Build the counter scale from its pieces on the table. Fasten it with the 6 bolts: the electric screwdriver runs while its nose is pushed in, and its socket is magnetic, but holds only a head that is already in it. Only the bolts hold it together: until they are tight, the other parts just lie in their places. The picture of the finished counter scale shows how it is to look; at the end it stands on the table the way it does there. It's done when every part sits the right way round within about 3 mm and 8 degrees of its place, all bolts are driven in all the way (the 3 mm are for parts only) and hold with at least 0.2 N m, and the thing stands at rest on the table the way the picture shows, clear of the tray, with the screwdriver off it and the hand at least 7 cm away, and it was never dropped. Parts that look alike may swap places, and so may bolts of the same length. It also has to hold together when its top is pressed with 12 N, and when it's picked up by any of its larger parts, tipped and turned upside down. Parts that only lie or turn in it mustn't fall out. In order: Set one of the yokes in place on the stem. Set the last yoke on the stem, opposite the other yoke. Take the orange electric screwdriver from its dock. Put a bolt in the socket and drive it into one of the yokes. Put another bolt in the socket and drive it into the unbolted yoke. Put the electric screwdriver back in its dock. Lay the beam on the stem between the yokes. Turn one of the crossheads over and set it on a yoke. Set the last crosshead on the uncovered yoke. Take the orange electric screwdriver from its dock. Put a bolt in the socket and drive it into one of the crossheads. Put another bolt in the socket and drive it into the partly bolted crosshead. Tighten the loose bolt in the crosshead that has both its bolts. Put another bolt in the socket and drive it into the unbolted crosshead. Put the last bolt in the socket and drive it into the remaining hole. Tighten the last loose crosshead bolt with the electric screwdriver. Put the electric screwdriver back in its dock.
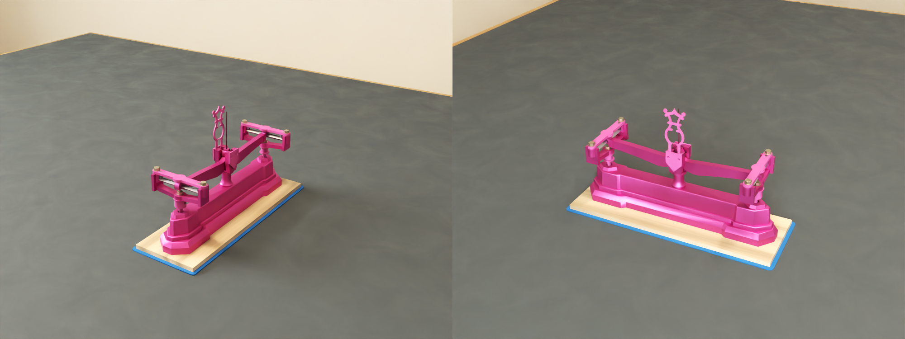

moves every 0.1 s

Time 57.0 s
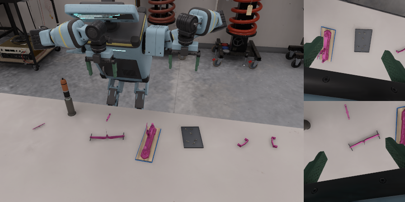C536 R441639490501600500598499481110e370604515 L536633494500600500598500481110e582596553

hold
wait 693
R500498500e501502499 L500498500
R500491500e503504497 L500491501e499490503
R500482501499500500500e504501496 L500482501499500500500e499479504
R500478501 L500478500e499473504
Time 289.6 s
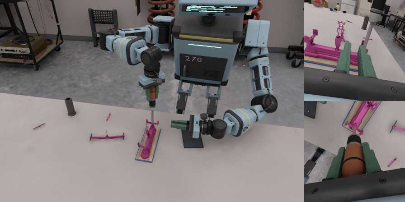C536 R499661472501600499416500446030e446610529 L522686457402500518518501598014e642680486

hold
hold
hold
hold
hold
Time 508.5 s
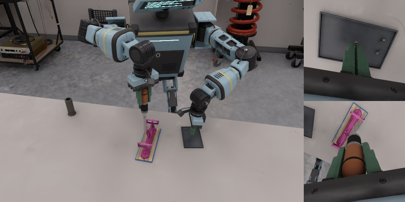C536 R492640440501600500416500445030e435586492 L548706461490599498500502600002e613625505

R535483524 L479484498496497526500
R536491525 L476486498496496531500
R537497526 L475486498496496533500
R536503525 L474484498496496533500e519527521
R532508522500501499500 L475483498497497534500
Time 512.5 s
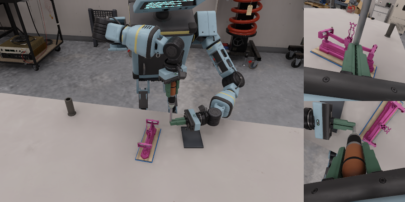C536 R521646459501600500416501446030e450585492 L520686459402501482482500598002e615676534

R500500500
R499498501
R500499501
R500501500
R500501500
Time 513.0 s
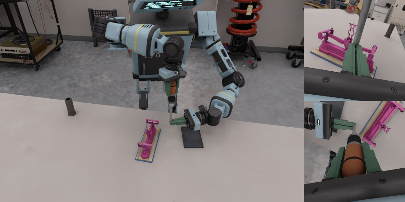C536 R521645459502600500416501446030e450585492 L520686459402501482482500598001e615676534

hold
hold
hold
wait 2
L500499500500500501514
L500499500500500501512
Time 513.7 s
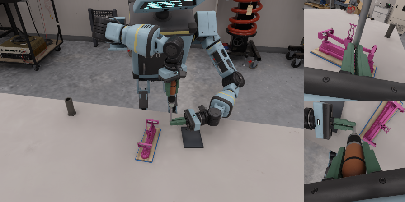C536 R520645460502600500416501446030e450585492 L520686459402500482482500598011e615676534

hold
hold
hold
hold
hold
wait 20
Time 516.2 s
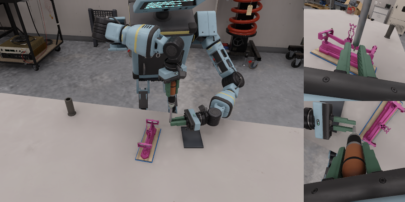C536 R521645460501600500416501446030e450585492 L520686459402500482482500598014e615676534

L501500501e502496499
R500498500 L503500501
R500496499 L507500501500500499500
R498494498 L511501502499500498500
R495493494 L514502503497500495500
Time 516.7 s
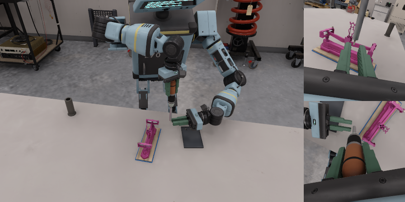C536 R520644459501600500416501446030e450584492 L524686460402502482482501598014e617674534

R490494487 L515505505495501489500
R484497480 L514508507493502483500
R477501472 L512511507491503475500
R473504467 L511513508489505470500
R472505465 L511513508488507467500
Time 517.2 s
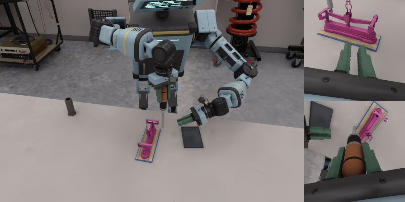C536 R509644445502600500416501446030e446587491 L531692464409540485494523597014e628661532

R472506465 L511514509488509466495
R475508469 L512512509489512467500e504458477
R480510475 L513512509491514467500
R486510482 L514512508493515466500
R491508488 L514511508494516467500
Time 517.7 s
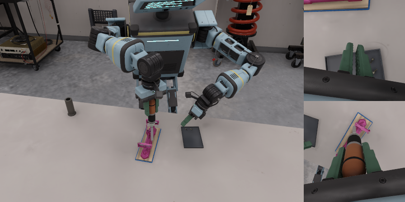C536 R498649431501600500416501446030e445594488 L538698468446584491535532588007e629640520

R496506494 L514510509496518467500
R499504499 L514510510498518468500e474477474
L513510509500517472500
L511511508502515476500
L507512505502511482500
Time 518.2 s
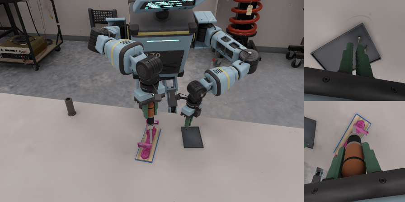C536 R497651430501600499416501446030e445595488 L545704472493600498571506570007e617631508

L504512503502508488500
L502510503
L501507502
L500504501500500500500
hold
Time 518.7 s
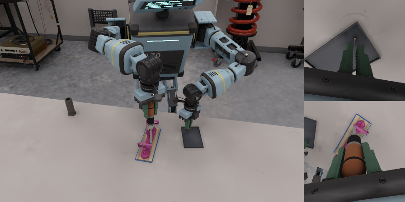C536 R497651430501600499416501446030e445595488 L546708473500600500574500567007e612632506

hold
hold
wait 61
L500500500500499500500
R500501500 L500501500500496500500
R500502499 L500503500500493500500
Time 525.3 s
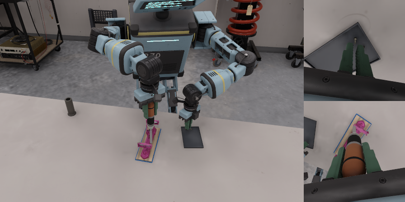C536 R497651430501600499416501446030e444595488 L546708473500600500572500570007e612632506

R500502499 L501506500500489500500
R500501499 L501508500500487500500
R500500501 L501509500500490500500
R500499502 L500509500500495500500e497502499
R500499501 L500507500
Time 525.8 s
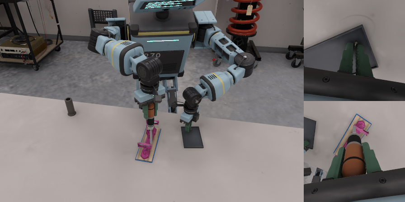C536 R497652430501600499416501446030e444596488 L546713473500600500560500580007e612634506

hold
L500501500
R499499500 L500500500500500500493
hold
R500499499 L500500500
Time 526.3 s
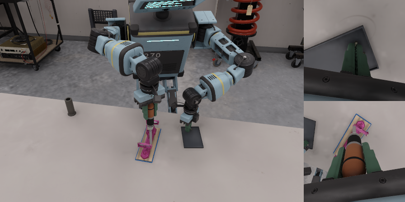C536 R497652430501600499416501446030e444596488 L546713473500600500559500580002e611635506

R501500500
R500500502
R500500502
R501500500
R500499499
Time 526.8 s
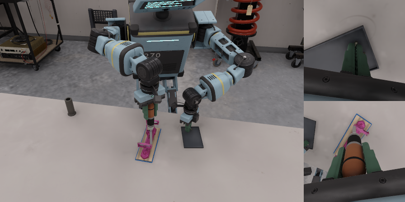C536 R497653430501600499416501446030e444596488 L546713473500600500560500580002e611635506

R499499499
hold
R500500500
R501501501
R501501501
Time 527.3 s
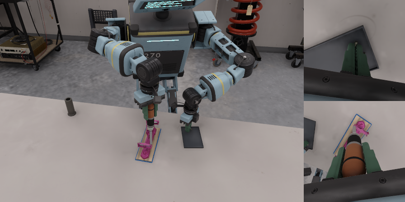C536 R497653430501600499416501446030e444596488 L546713473500600500560500580002e611635506

hold
R500500500
hold
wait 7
R500500500
R501500500
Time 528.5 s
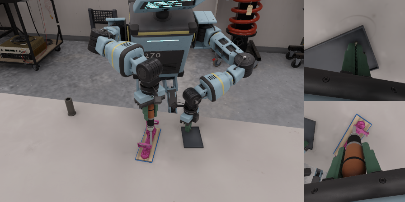C536 R497653430501600499416501446030e444596488 L546713473500600500560500580002e611635506

R501500501
hold
R499499501
R498499501
R498499500
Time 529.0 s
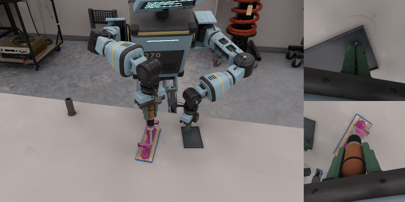C536 R497654431502600499416501446030e444596488 L546713473500600500560500580002e611635506

R499500498
R500500498
R501500500
R502500502500500501500
R501500502
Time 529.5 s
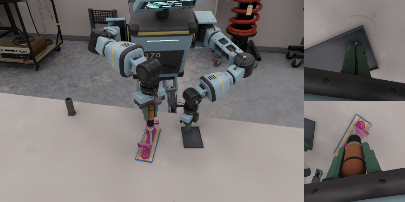C536 R497654430501600499416501446030e444596488 L546713473500600500560500580002e611635506

hold
R498500500
R498500500
R499500500
R500501500
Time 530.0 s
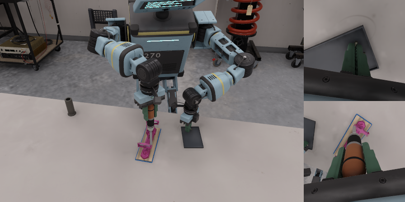C536 R497654431502600499416501446030e444596488 L546713473500600500560500580002e611635506

R500503500
R500504500
R500506500
R499507500
hold
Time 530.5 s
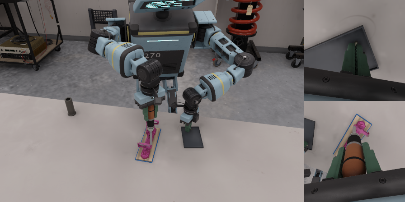C536 R497655431501600499416501446030e444597487 L546713473500600500560500580002e611635506

R499506500
hold
R500506500
R500507500
hold
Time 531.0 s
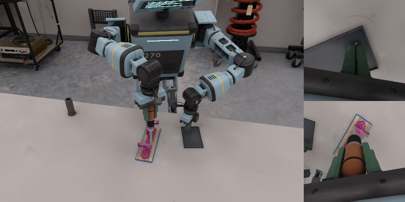C536 R497655431501600499416501446030e444597487 L546713473500600500560500580002e611635506

R499507500
R499508499
hold
hold
R500508500
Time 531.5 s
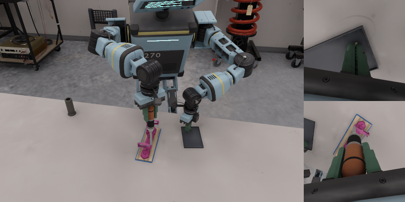C536 R497655431502600499416501446030e444597487 L546713473500600500560500580002e611635506

hold
hold
hold
hold
hold
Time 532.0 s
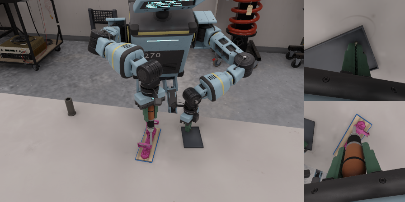C536 R497655431501600499416501446030e444597487 L546713473500600500560500580002e611635506

hold
hold
hold
hold
hold
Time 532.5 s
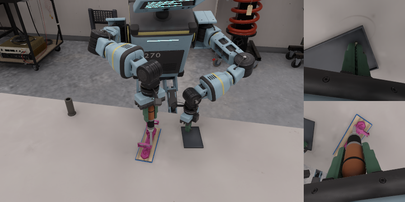C536 R497656431501600499416501446030e444597487 L546713473500600500560500580002e611635506

hold
hold
hold
hold
hold
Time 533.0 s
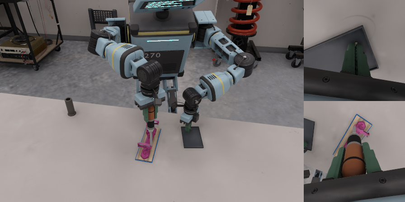C536 R497656431501600499416501446030e444598487 L546713473500600500560500580002e611635506

hold
hold
hold
hold
hold
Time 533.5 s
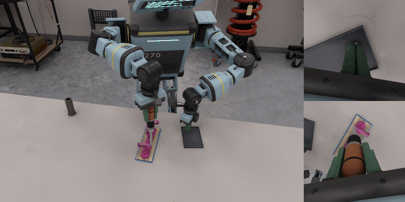C536 R497656431501600499416501446030e444598487 L546713473500600500560500580002e611635506

hold
hold
hold
hold
hold
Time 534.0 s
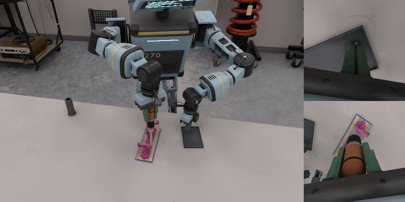C536 R497656431501600499416501446030e444598487 L546713473500600500560500580002e611635506

hold
L500499499
R499503500 L500497500
R499500500 L500493500
R499497500e502495501 L500490500
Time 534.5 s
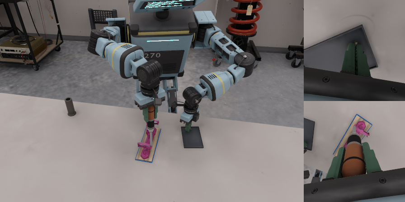C536 R497655431501600499416501446030e444597487 L546712473500600500559500580002e612634506

R496494500 L500488499
R491491501 L500488500
R483487503 L500490501
R477489505 L499493501
R475494505 L499497500
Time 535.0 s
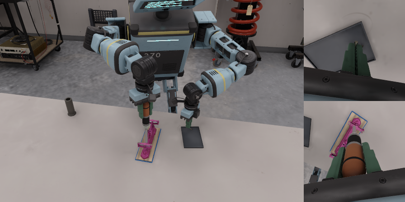C536 R491651432501600499416500446030e438594489 L546706473500600500559500580002e613631506

R476499504
R483501503
R491502502
hold
hold
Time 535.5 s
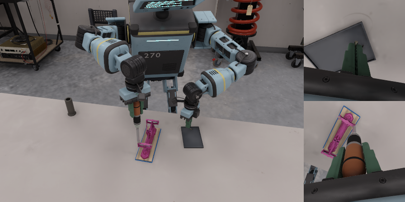C536 R483652433501600500416500446030e431593490 L546706473500600500559500580002e612631506

hold
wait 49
R500501501
R499503501
R499504501
R500504501
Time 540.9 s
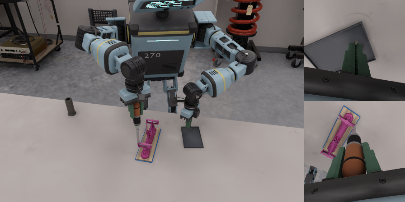C536 R483653433501600500416500446030e430594490 L546706473500600500560500580002e612631506

R500504501
R500504500
R500505500
R500505500
R500506500
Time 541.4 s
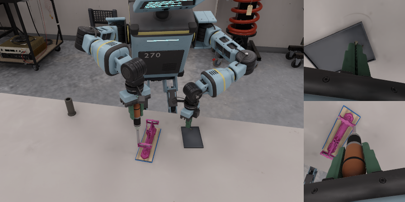C536 R483655434501600499416500446030e430595490 L546706473500600500560500580002e612631506

R499507500
R499507500
R500508500
hold
R500507500
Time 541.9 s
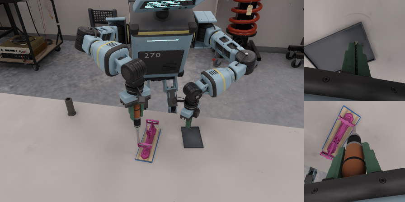C536 R483656434501600499416500446030e430595490 L546706473500600500560500580002e612631506

hold
hold
hold
hold
hold
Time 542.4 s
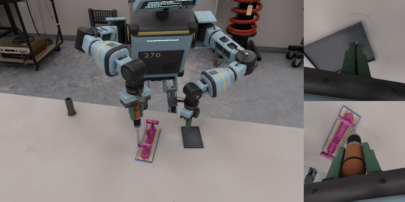C536 R483656434501600499416500446030e430595490 L546706473500600500560500580002e612631506

hold
hold
hold
hold
hold
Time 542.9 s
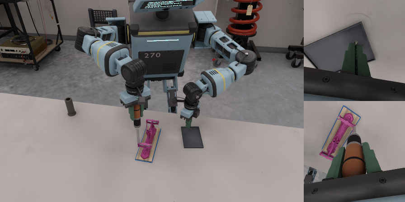C536 R483656434501600499416500446030e430595490 L546706473500600500560500580002e612631506

hold
hold
hold
hold
hold
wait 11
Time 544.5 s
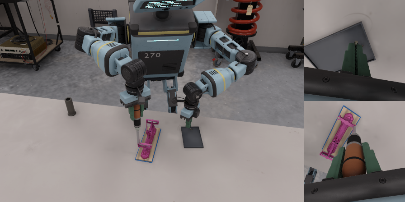C536 R483656434501600499416500446030e430595490 L546706473500600500560500580002e612631506

hold
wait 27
R500505500 L498499499499498503500
R500503500 L495498499498496507500
R500500500 L491496499498493513500
R500497500 L488493498498489519500
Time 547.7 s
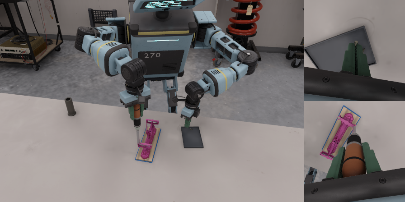C536 R483655434501600499416500446030e430595490 L544705473490599498554507584002e616632508

R500492500 L483491498499486526500
R501486501 L480489497500484530500e526515523
R505478505 L479486498502484533500
R510475510 L479485498503485534500
R515472515 L480485498505486534500
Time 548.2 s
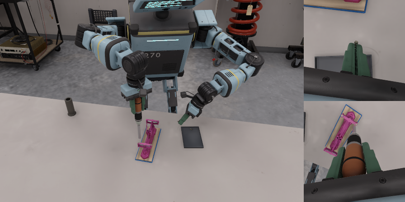C536 R485647436501600500416501446030e431591491 L533698472441580490519526595002e628642520

R519468520e506479507 L480484497507487534500
R524469525 L481483497508489535500
R528473529 L482483498509490535500
R531482531 L485485498509492531500
R532488532 L487487498508495527500
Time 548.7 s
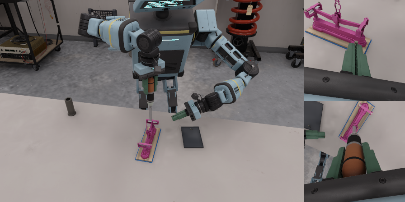C536 R499633449501600499416500446030e435581494 L523689471407534484487511599002e629661533

R533497532 L491490498506497521500
R534504533e517492503 L494494499505498515500
R532511532 L496497500
R529515529 L498499501501500503500
R522515521
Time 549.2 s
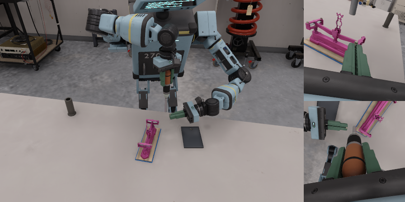C536 R516636466501600500416500446030e444578495 L521686470402513482482500598002e624671538

R515515514
R508511508 L500500500
R503508503 L500500500
R500504501
hold
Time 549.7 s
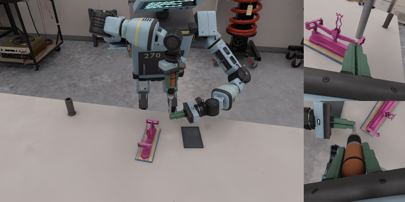C536 R521642471501600500416501446030e447580494 L521686470402513483482500598002e624672538

R500499500
hold
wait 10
R500501500
R500503499
R500505499
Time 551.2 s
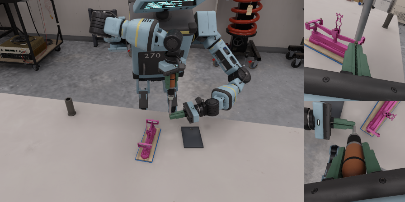C536 R521643470501600500416501446030e447580494 L521686470402513483482500598002e624672538

R500506499
R500506500
R500507500
R500507501 L499497500499500503500
R500507500 L498497500498500506500
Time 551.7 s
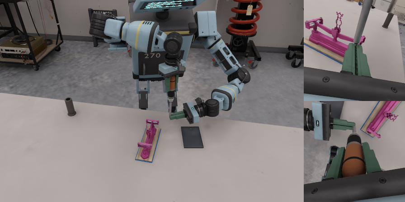C536 R521646470501600500416501446030e447581493 L520687470402512483482500598001e624672538

L498496500498500509500
L499496500498500510500
L499496500498500507500
L499498500499500504500
hold
